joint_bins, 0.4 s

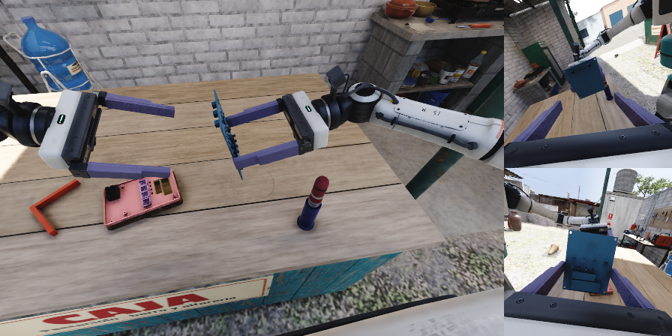R joints 66 55 -75 97 -27 49 -85, 468 -46 270, 0 98 -20, 100 0 2, 111. L joints 61 55 -59 96 -43 60 -84, 478 85 286, 0 -95 -32, -97 9 -24, 128. Torso joints 352. Base. Camera 146 -15 558, 64 -13 -76, -20 -98 0

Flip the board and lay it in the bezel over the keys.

110 119 140 138 156 113 107 201 101 124 142 146 169 101 139 254 127 128 128 128
